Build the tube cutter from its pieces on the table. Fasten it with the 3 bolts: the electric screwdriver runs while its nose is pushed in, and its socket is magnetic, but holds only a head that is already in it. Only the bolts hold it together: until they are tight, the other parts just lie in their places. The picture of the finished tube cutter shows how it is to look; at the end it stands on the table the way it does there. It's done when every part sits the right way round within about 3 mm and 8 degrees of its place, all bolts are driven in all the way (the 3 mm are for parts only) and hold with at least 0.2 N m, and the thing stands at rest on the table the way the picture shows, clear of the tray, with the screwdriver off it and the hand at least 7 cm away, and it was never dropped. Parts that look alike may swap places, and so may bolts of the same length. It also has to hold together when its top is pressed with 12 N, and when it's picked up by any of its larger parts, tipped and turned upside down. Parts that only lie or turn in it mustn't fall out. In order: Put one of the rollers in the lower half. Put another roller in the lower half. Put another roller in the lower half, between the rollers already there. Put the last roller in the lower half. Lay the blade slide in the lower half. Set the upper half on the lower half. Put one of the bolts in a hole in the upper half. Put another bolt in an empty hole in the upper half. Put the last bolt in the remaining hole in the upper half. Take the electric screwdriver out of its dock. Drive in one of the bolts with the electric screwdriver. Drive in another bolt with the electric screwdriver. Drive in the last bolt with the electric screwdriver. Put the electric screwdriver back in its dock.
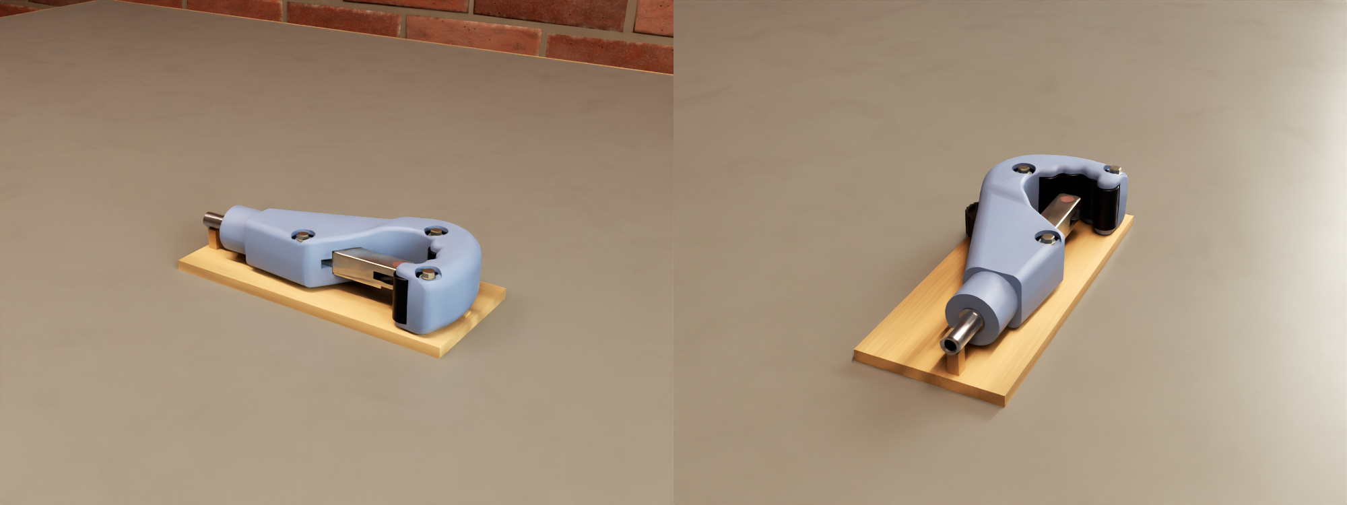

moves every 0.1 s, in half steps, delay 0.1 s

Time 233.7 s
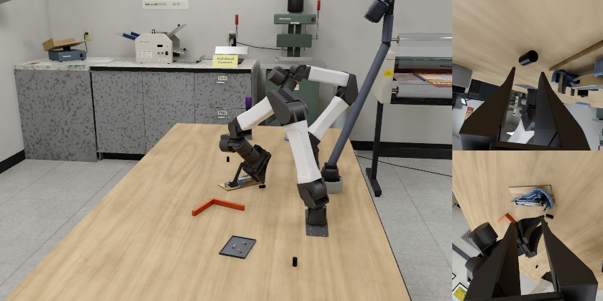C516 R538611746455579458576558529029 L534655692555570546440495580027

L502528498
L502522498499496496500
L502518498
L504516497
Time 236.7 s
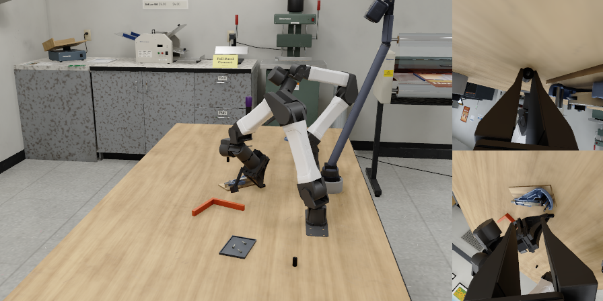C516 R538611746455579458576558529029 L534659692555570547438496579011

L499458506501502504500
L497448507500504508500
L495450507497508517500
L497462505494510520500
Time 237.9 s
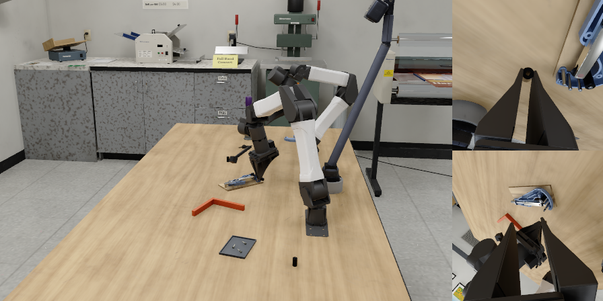C516 R538611746455579458576558529029 L533649692523596514464495593011

L481486528481534574500
L483480536485534575500
L492480540487534574500
L499482543491532573500
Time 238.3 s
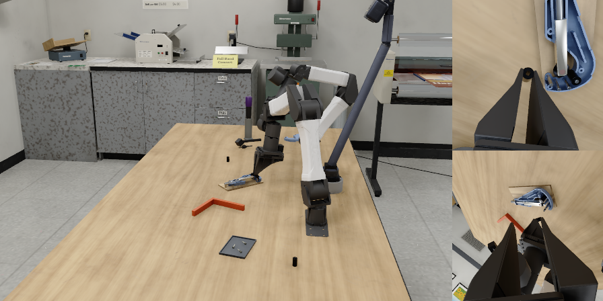C516 R538611746455579458576558529029 L530646696482598502485495599011

L507488545494530569500
L513494542497526562500
L518496537499522555500
L519498533500518547500
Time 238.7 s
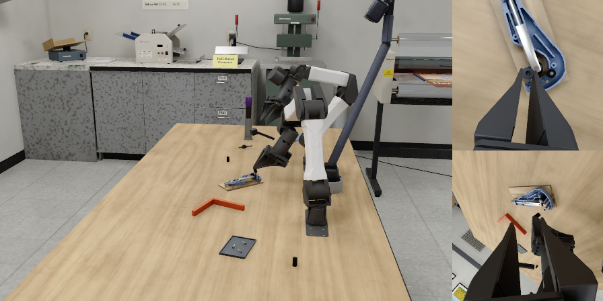C516 R538611746455579458576558529029 L531644704446584505502495600011

L517502525500516537500
L514508518499512527500
L510514510499508516500
L505518505
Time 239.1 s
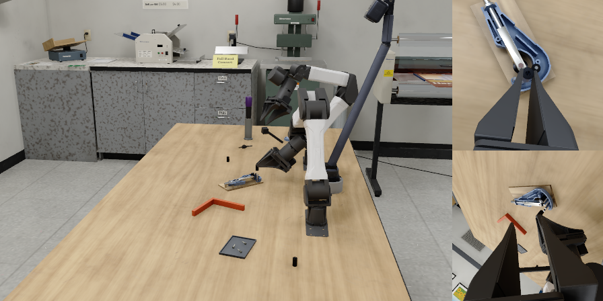C516 R538611746455579458576558529029 L534643707431572511510495599011

L502518502
L502514500
hold
hold
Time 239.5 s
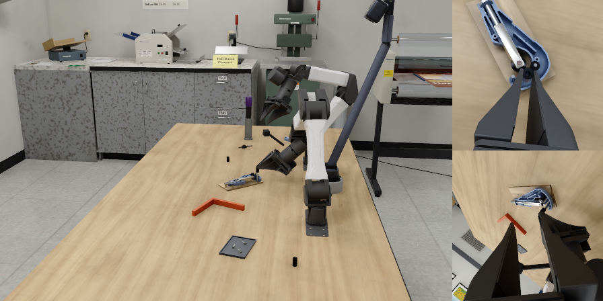C516 R538611746455579458576558529029 L534645708430571512511495599011

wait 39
L497504496502500500500
L495504495507500496500
L497506495511500494500
L499504496513500493500
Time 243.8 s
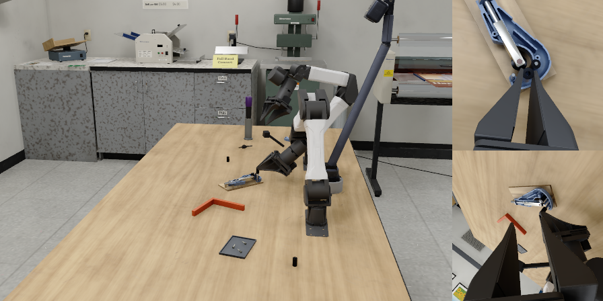C516 R538611746455579458576558529029 L534647708431571513511493599011

L497506496507500494500
L497512496501500496500
L499516494499500494500
L503520493496500493500
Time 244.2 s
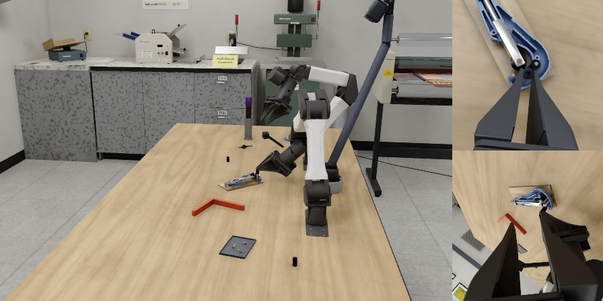C516 R538611746455579458576558529029 L533647708432571515510489599011

L504522491
L504526491494502491500
L506528489
L506532489492502489500
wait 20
L508532488
hold
hold
hold
hold
hold
hold
hold
hold
hold
hold
hold
hold
hold
hold
hold
L508528488492502491500
L510520490492502493500
L512518489494502493500
L512514489
L514514487
L514514487495502495500
hold
L510514490496502493500
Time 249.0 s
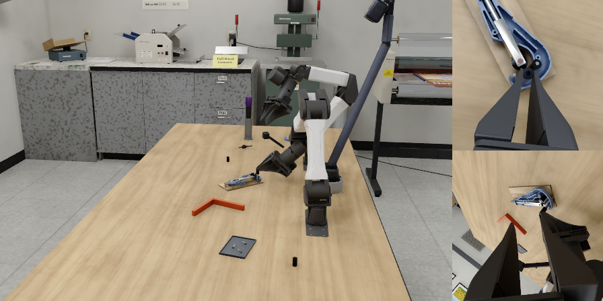C516 R538611746455579458576558529029 L534647707432571516511489599011

L511514492
L513518493
L513518493496502491500
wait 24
L509516496498502492500
L507512503499500494500
L505512505
L503514505499500494500
hold
hold
L506514507499500494500
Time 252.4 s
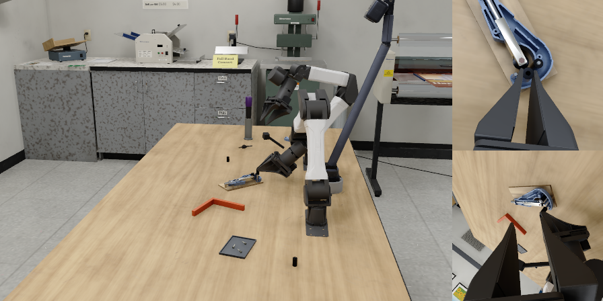C516 R538611746455579458576558529029 L534647707432571515511489599011

hold
L505516503498500492500
L506516499498500492500
L508518498496500493500
hold
